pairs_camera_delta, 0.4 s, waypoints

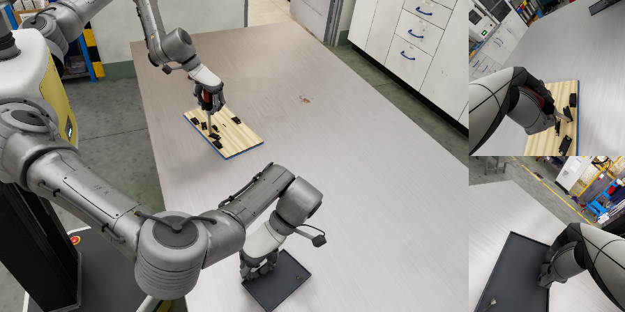R 60 291 850, 2 76 65, -91 28 -30, 0, tips 18 39 122, 19 62 124, 7 47 80, -11 43 71. L -85 -162 1168, -2 71 70, -92 -28 26, 19, tips 15 -30 134, 26 -66 135, 7 -66 135, -11 -47 60. Base. Camera 794, 0 -74 -67

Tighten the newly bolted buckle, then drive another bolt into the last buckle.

R: position x=+0 y=+0 z=+1 rotation rx=+0.0 ry=+0.8 rz=+0.7 grip=+1 thumb thumb_x=+0 thumb_y=+1 thumb_z=+0 index index_x=-1 index_y=+2 index_z=+1 middle middle_x=+0 middle_y=+0 middle_z=+0 ring ring_x=+0 ring_y=+0 ring_z=-1 | L: position x=+0 y=+4 z=+3 rotation rx=-0.1 ry=-0.1 rz=+0.1 grip=-14 thumb thumb_x=-9 thumb_y=-31 thumb_z=-13 index index_x=-3 index_y=+15 index_z=-6 middle middle_x=-1 middle_y=+10 middle_z=-4 ring ring_x=+0 ring_y=+0 ring_z=+0 | base forward=+0 left=-1 turn_left=+0.0
